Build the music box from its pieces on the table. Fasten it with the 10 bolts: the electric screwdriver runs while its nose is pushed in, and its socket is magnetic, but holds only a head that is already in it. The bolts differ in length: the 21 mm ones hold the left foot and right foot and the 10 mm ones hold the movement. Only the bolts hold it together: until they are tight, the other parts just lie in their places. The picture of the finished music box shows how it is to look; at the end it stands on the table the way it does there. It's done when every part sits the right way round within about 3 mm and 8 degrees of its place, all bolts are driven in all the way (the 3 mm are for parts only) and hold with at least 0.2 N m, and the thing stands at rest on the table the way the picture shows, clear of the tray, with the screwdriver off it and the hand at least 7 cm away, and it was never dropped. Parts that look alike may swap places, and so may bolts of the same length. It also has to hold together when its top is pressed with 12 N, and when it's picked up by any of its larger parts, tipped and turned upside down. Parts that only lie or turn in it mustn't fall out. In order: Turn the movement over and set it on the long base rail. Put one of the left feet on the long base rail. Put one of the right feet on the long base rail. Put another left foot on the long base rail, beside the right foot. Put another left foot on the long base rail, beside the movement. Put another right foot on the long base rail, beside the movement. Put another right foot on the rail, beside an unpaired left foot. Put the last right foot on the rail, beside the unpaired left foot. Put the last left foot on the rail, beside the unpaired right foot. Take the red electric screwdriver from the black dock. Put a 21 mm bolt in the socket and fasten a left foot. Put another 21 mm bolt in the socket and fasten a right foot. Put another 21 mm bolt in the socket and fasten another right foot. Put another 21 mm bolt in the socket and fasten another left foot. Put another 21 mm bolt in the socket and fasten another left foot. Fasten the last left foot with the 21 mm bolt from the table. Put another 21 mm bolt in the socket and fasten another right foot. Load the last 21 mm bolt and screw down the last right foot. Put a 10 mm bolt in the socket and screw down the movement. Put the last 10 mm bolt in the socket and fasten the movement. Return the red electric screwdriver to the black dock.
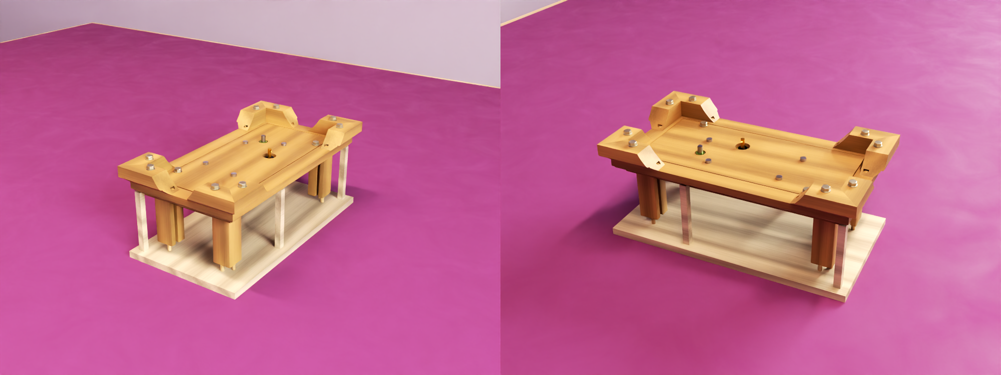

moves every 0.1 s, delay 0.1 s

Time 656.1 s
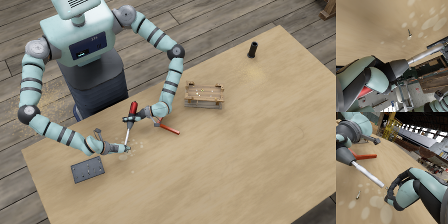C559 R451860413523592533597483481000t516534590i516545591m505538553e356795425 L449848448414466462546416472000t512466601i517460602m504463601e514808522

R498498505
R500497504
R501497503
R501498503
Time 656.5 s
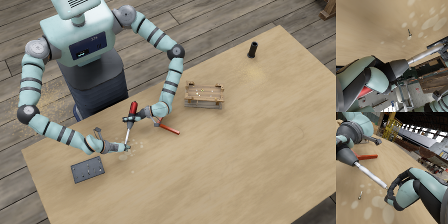C559 R451860414523592533597483481000t516534590i516545591m505538553e355794425 L449848448414466462546415472000t512466601i517460602m504463601e514808522

R500498504t500505497
hold
R500499502
R500498502
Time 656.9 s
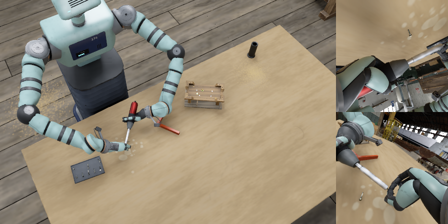C559 R451860415523592533597483481000t516534590i516545591m505538553e355794425 L449848448414466462546416472000t512466601i517460602m504463601e514808522

R499498502
hold
R499498501
R500498501
hold
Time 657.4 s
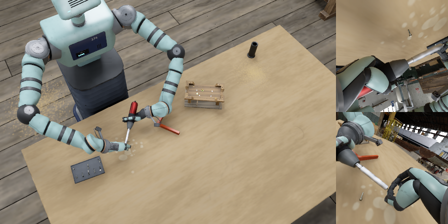C559 R451860415523592533597483481000t516534590i516545591m505538553e355794425 L449848448414466462546416472000t512466601i517460602m504463601e514808522

hold
R499497502
hold
R499499502
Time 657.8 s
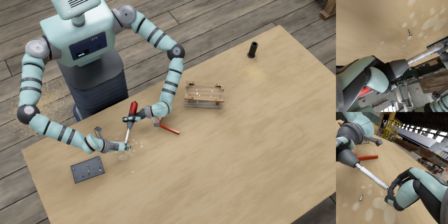C559 R452860415523592533597483481000t515534590i516545591m505538553e355794425 L449848448414466462546416472000t512466601i517460602m504463601e514808522

hold
R500498501
R500498501
R499497501
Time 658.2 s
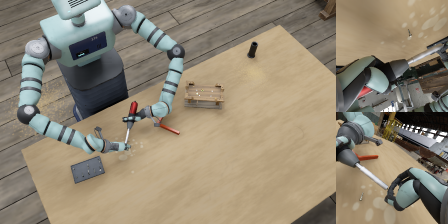C559 R452860415523592533597483481000t515534590i516545591m505538553e355794425 L449848448414466462546416472000t512466601i517460602m504463601e514808522

hold
R499499502
hold
R500498501
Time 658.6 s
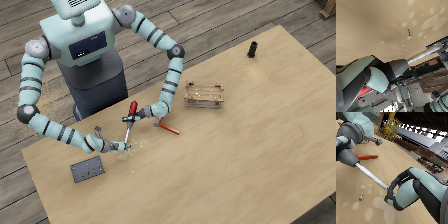C559 R451860415523592533597483481000t515534590i516545591m505538553e355794425 L449848448414466462546416472000t512466601i517460602m504463601e514808522

R500498501
R499497501
hold
R500499502
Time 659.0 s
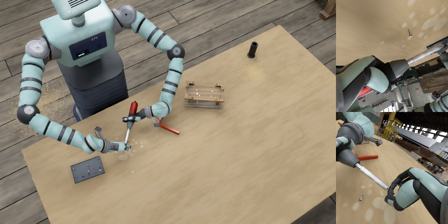C559 R451860415523592533597483481000t515534590i516545591m505538553e355794425 L449848448414466462546416472000t512466601i517460602m504463601e514808522

hold
R499498501
R499498501
R499497501
hold
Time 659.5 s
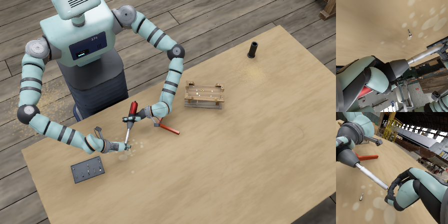C559 R452860415523592533597483481000t515534590i516545591m505538553e355794425 L449848448414466462546416472000t512466601i517460602m504463601e514808522

R500499502
hold
R499498501
R499498501
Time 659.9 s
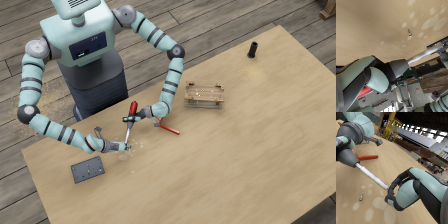C559 R452860415523592533597483481000t515534590i516545591m505538553e356794425 L449848448414466462546416472000t512466601i517460602m504463601e514808522

R499497501
hold
R500499502
hold
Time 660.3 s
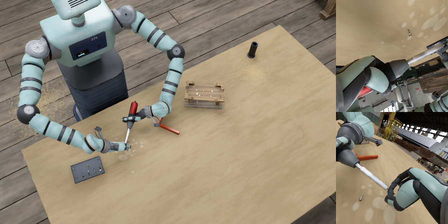C559 R452860415523592533597483481000t515534590i516545591m505538553e355794425 L449848448414466462546416472000t512466601i517460602m504463601e514808522

R499498501
R499498501
R499497501
R499499501
hold
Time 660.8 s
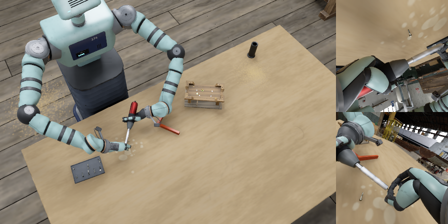C559 R452860415523592533597483481000t515534590i516545591m505538553e355794425 L449848448414466462546416472000t512466601i517460602m504463601e514808522

hold
hold
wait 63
Rt501504498i501496497
Rt500501499i500499499
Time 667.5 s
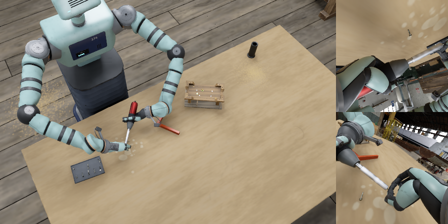C559 R452860415523592533597483481000t515534590i516545591m505538553e355794425 L449848448414466462546416472000t512466601i517460602m504463601e514808522

Rt500499500i500501500
R500498502t500498500
Rt500497500i500502500
Rt500497500i500503500
Rt499495500i499505500m500500501
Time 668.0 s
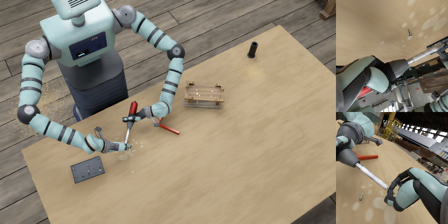C559 R452860415523592533597483481000t516533590i516546591m505538553e356794425 L449848448414466462546416472000t512466601i517460602m504463601e514808522

Ri499505500m500499504
Rt500496501i499504501m500500505
Rm500500505
R499497501t500499500m500500505 L499497503
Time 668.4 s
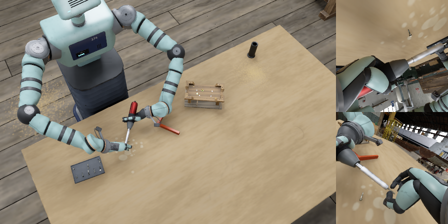C559 R452860415523592533597483481004t515528590i516552591m505537556e356794425 L449848448414466462546416472000t512466601i517460602m504463601e514808522

R498491499m500499504 L501496509
R496485497m500499503 L503494517501500500500
R493482495 L506491523505499500500
R489483492 L510488525509498500500
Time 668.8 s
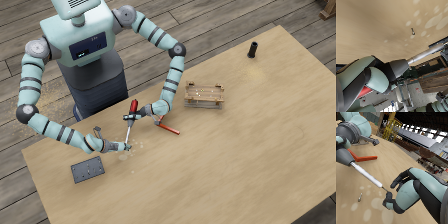C559 R451857414523592533597483481005t515527590i515552592m505537561e355792424 L450848451414466462546416472000t512466601i517460602m504463601e516807525

R481491489 L518483526513497500500e516476521
R475499486 L525478526517496500500
R478502489 L529475523518496500500
R485502493 L532473521518496501500
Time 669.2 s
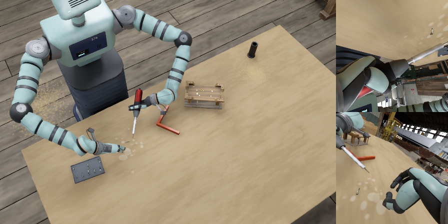C559 R443854409523592532597483481005t515527590i515552592m505537562e348791424 L458841462417474451549423459000t512466601i517460602m504463601e524797536

R492500497 L534472519517495501500
R497499500 L535471518518496501500e505470519
L536471516518496501500
L537471515518496500500
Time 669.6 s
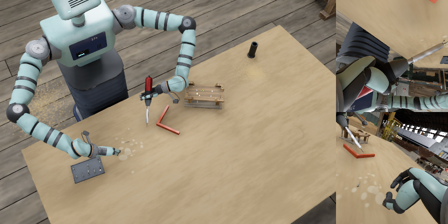C559 R439855407523592533597483481005t515527590i515552592m505537562e345792424 L473830470421487439553436444000t512466601i517460602m504463601e528784548

L537471514518496500500
L536472513518495501500
L535473512517495501500e498484506
L535475511517496501500
